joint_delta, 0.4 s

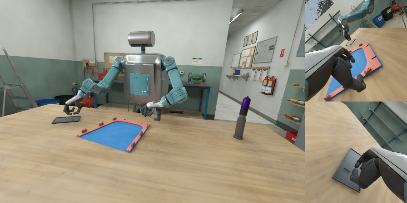R joints 48 9 -31 78 -9 -93 74, 626 -213 31, 7 5 -100, 64 -77 1, 0, tips 18 37 106, 19 58 108, 7 43 74. L joints 41 30 -2 74 81 -100 -71, 510 281 67, -5 -27 -96, -20 95 -25, 28, tips 16 -16 108, 16 -74 108, 6 -44 74. Torso joints 249. Base. Camera 1187 598 353, -89 -40 -24, -42 91 4

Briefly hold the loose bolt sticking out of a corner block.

Rt500500500i499500499m500500500 L498499500500499502498481t502487498i502512500m500499500
